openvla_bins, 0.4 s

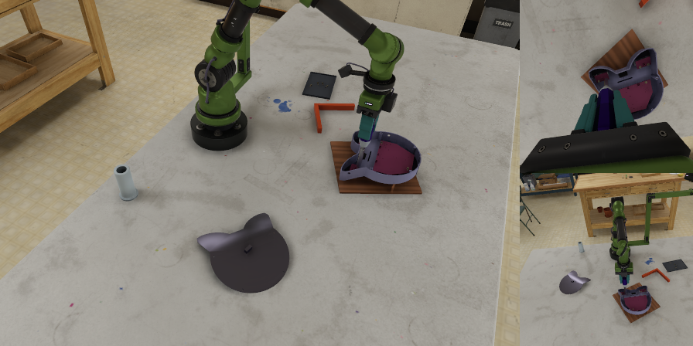R 267 -107 1036, -1 71 70, 51 -60 62, 28. Camera 811, 1 -71 -70

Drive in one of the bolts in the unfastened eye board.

128 128 128 128 128 128 0
